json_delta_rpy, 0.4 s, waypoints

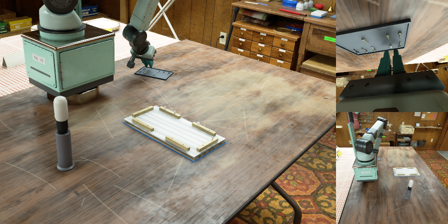R 25 387 37, -23 63 -75, -94 -34 0, 11. Camera 1155 -823 655, -57 68 -46, 75 66 5

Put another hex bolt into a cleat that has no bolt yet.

{"arm": {"position": {"x": -0.3, "y": 0.3, "z": -14.5}, "rotation": {"roll": 0.0, "pitch": 0.1, "yaw": -0.1}}}
